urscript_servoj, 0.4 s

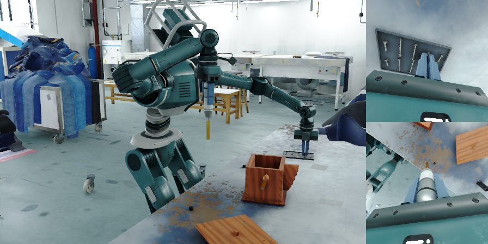R joints 119 65 -89 101 -72 114 -10, 400 -341 381, 0 0 -100, 76 -64 0, 32. L joints 74 41 -94 57 -92 71 121, 563 353 15, -1 0 -100, 97 25 -1, 4. Torso joints 377. Base. Camera 1020 -1482 623, -52 82 -24, 85 53 -2
servoj([2.0742, 1.1376, -1.5563, 1.7712, -1.2500, 1.9884, -0.1679]) # right
rq_move(182) # right
servoj([1.2873, 0.7128, -1.6404, 0.9916, -1.6120, 1.2447, 2.1134]) # left
rq_move(245) # left
set_torso([0.377])
set_base([0.000, 0.000, 0.0000])

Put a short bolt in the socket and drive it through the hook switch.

servoj([2.0757, 1.1359, -1.5555, 1.7698, -1.2490, 1.9905, -0.1671]) # right
rq_move(255) # right
servoj([1.2855, 0.7152, -1.6414, 0.9952, -1.6126, 1.2421, 2.1148]) # left
rq_move(252) # left
set_base([0.000, 0.000, 0.0001])
